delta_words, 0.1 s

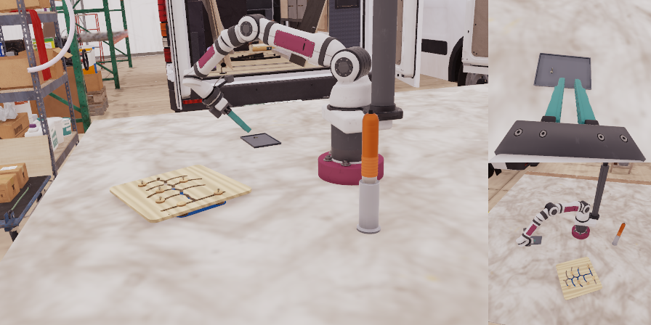R -18 386 1562, 64 74 20, 31 -1 -95, 19. Camera 443, -2 31 95, 100 6 0

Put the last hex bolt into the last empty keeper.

R right 13 down 12 away 33 tipaway 3 tipright 6
